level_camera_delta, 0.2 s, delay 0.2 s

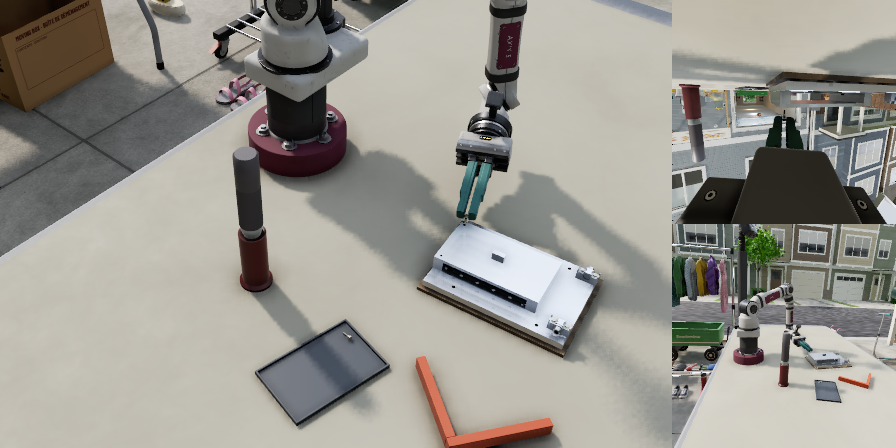R 202 756 827, -31 20 -93, 94 -8 -33, 6. Camera 821, 1 69 72, 100 -1 0

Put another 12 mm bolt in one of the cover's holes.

R501505500500500500495
